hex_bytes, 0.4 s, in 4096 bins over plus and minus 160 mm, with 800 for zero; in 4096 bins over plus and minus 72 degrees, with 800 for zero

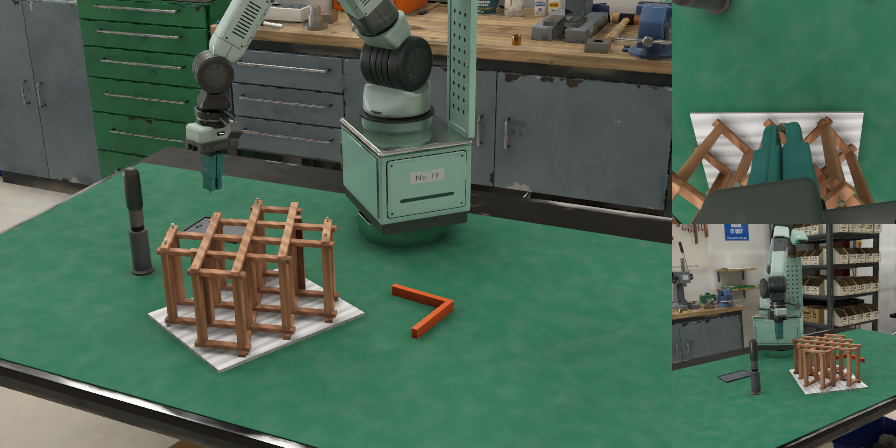R -269 692 1830, -9 100 -3, 70 8 70, 6. Camera 896, -1 40 92, 100 3 0

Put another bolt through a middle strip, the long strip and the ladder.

54E66374C85892F6BAFFF
